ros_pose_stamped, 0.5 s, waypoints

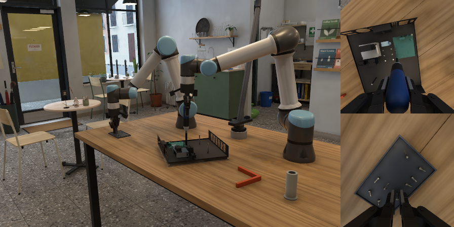R 528 -601 35, 0 0 -100, 80 60 0, 8. L 377 -56 221, 3 -2 -100, -61 -79 0, 32. Camera 1423 1109 567, -61 -76 -22, -78 63 -3
right_pose: {position: {x: 0.5281, y: -0.6008, z: 0.0346}, orientation: {x: 0.445, y: 0.895, z: 0.000, w: 0.001}}
right_gripper: {position: 0.0080}
left_pose: {position: {x: 0.3766, y: -0.0556, z: 0.2206}, orientation: {x: 0.947, y: -0.321, z: 0.017, w: 0.004}}
left_gripper: {position: 0.0324}

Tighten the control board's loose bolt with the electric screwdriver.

right_pose: {position: {x: 0.5279, y: -0.6005, z: 0.0328}, orientation: {x: 0.446, y: 0.895, z: 0.000, w: 0.001}}
right_gripper: {position: 0.0090}
left_pose: {position: {x: 0.3777, y: -0.0556, z: 0.2194}, orientation: {x: 0.947, y: -0.322, z: 0.017, w: 0.005}}
left_gripper: {position: 0.0000}
